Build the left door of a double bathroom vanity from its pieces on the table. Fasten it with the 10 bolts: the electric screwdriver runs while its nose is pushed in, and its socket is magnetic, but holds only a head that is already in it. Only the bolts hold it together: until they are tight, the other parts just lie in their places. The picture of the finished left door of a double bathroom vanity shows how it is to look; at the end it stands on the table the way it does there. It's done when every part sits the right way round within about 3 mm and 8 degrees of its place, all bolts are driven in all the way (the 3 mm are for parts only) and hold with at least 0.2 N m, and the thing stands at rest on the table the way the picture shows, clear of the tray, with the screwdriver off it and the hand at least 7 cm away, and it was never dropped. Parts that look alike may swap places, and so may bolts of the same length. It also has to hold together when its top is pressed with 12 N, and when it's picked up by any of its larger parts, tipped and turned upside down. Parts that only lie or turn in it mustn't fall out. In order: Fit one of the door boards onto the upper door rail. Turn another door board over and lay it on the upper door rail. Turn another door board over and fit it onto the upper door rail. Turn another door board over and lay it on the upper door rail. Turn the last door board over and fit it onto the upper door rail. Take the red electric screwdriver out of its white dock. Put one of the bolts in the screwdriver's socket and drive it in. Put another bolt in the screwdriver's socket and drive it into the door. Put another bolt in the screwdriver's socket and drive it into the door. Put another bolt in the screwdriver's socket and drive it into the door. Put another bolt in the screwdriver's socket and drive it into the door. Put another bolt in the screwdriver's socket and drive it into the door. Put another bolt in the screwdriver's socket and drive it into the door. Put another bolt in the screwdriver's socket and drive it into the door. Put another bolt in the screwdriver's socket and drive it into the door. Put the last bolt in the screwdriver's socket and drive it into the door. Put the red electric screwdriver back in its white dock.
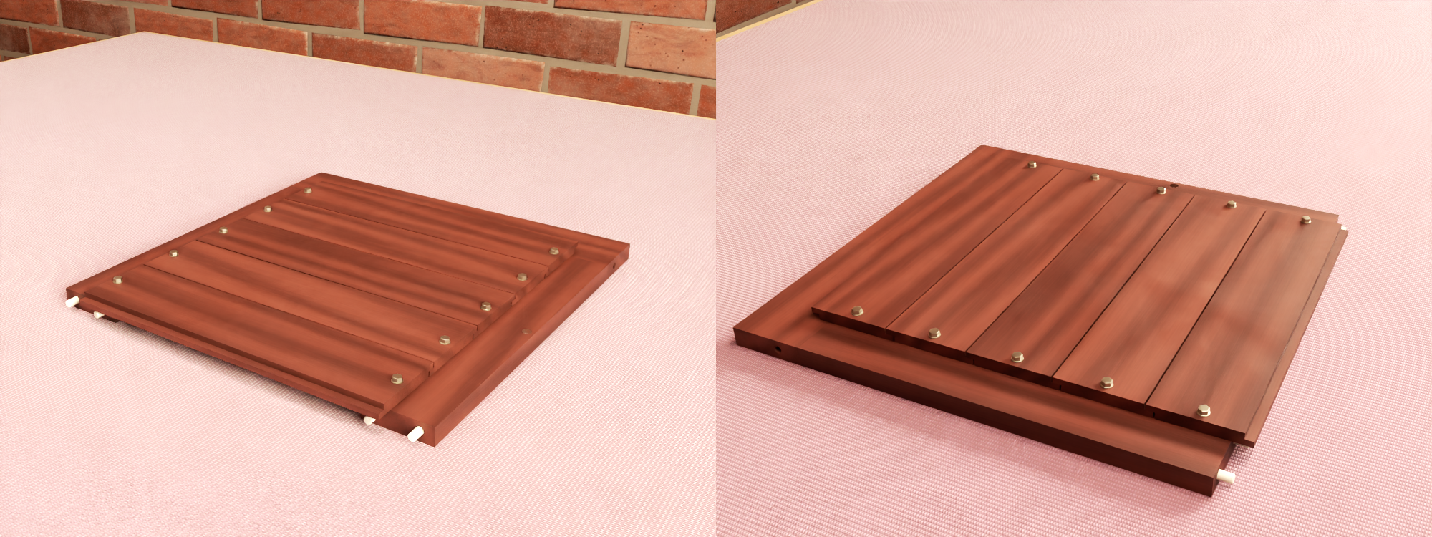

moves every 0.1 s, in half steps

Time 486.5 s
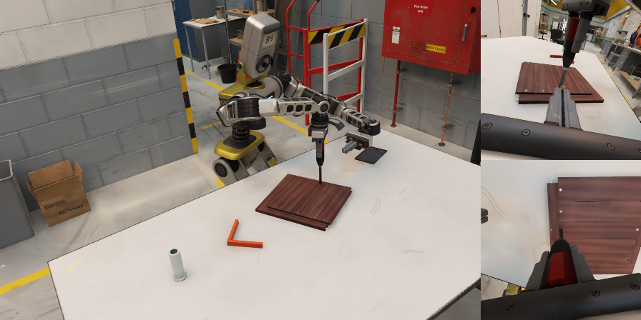C529 R562702613500600500465500406032e494635592 L591713634425514436435500576001e600702734

hold
hold
hold
hold
hold
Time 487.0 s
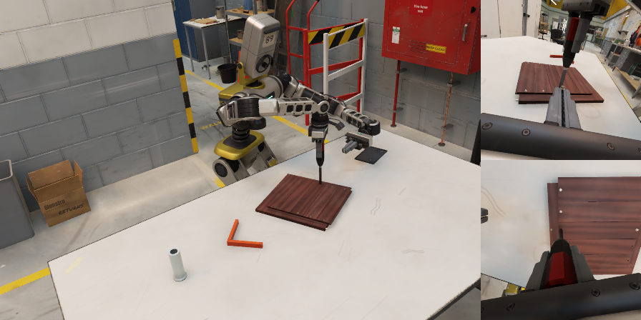C529 R562702613500600500465500406032e494635592 L591713634425514436435500576001e600702734

R500506500
R500500500
R500496500
R500498500
hold
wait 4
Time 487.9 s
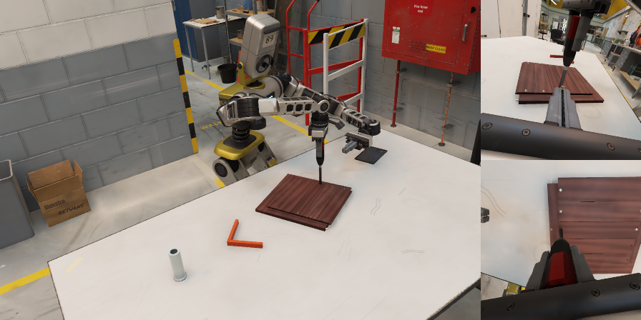C529 R562701613500600500465500406032e494634592 L591713634425514436435500576001e600702734

R500500500500496500500
R500500500500492500500
R500496500500492500500
R500492500
R500490500
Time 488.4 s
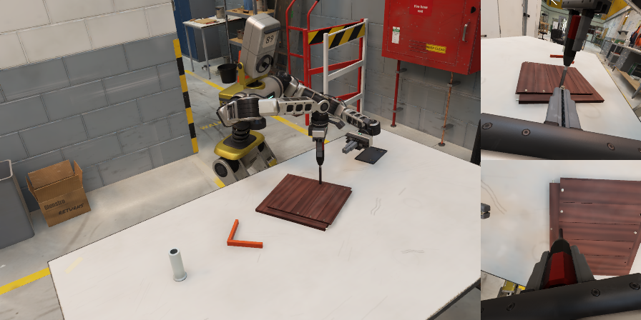C529 R562701613500600500470500405032e493635592 L591713634425514436435500576001e600702734

R500488500
hold
hold
hold
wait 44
R500494500
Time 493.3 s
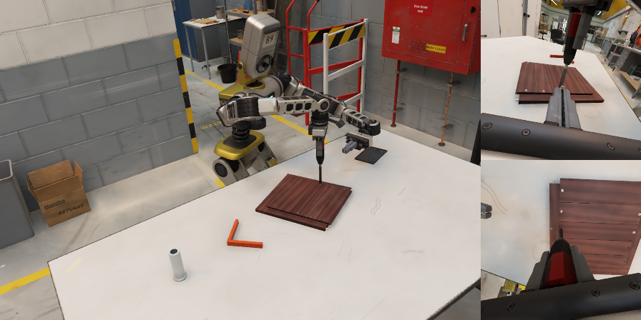C529 R562700613500600500470500405032e493634592 L591713634425514436435500576001e600702734

R501486501
R504474504
R507460507
R516446512500502500500
R530432521e523468528
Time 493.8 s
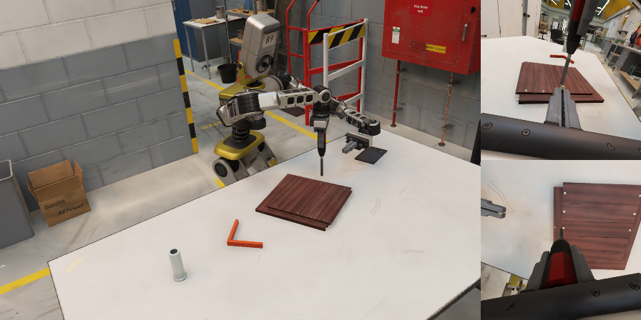C529 R564690615500600500469500405032e495631594 L591713634425514436435500576001e600702734

R542426529500502500500
R550422537500504500500
R556428540500504500500
R559434540499504499500
R556446540
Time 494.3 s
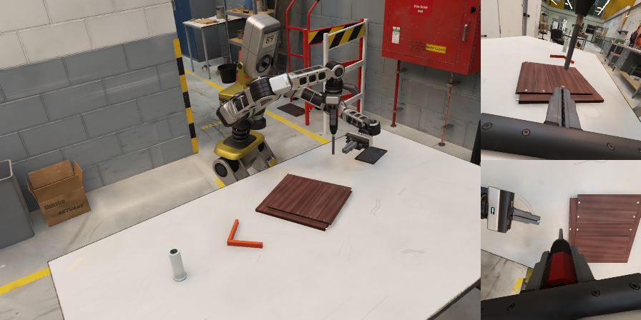C529 R579671625500600500466500406032e508624606 L591713634425514436435500576001e600702734

R553462540500502500500
R549482536
R542502532
R532512525
R523516516
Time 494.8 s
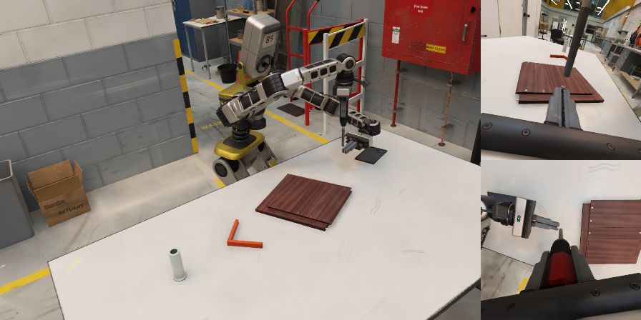C529 R590669634499600500465500406032e520625618 L591713634425514436435500576001e600702734

R514512508
R506506503
R501502501
hold
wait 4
L500498500
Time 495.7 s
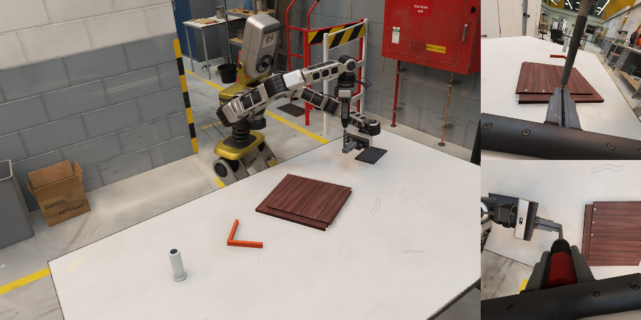C529 R592671634499600500465500406032e522626619 L591713634425514436435500576001e600702734

hold
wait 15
R500500500
R501502499
R501504499
R499502499
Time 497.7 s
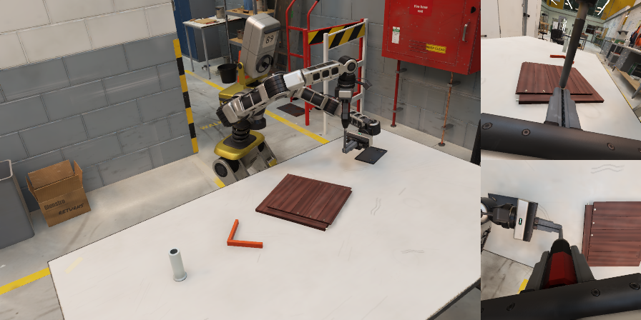C529 R592672634500600500465500406032e522626619 L591713634425514436435500576001e600702734

R496500502
R497498503
R500498503
R503498503
R503500500
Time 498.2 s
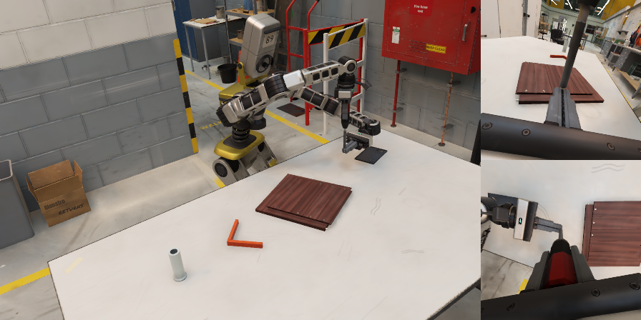C529 R592672635499600500465500406032e522626619 L591713634425514436435500576001e600702734

R500500500
R499504499500502497500
R499506499
R500510500
R501514501
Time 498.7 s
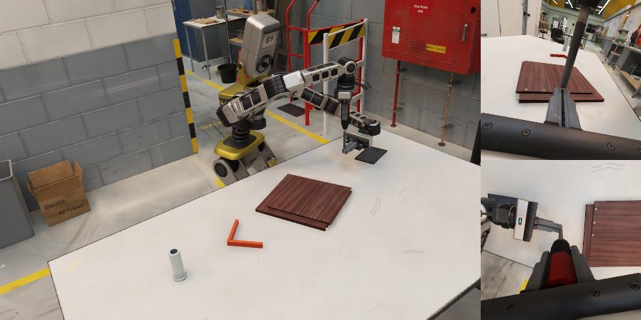C529 R592673634500600500465500406032e522627618 L591713634425515436435500576001e600702734

R503514500
R503510500500500500500
hold
hold
R501504501
